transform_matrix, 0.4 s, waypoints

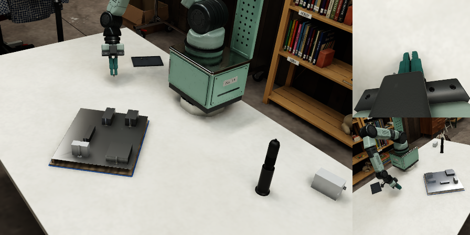R 234 -332 822, 23 44 -87, 88 -47 0, 6. Camera 1040 1032 1687, -54 -62 -57, -78 62 7
matrix: 0.406 0.885 0.229 0.234 0.766 -0.466 0.442 -0.332 0.498 -0.004 -0.867 0.822; gripper: 0.006

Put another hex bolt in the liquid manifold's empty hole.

matrix: 0.557 0.820 0.130 0.348 0.797 -0.572 0.196 -0.218 0.235 -0.006 -0.972 0.829; gripper: 0.004
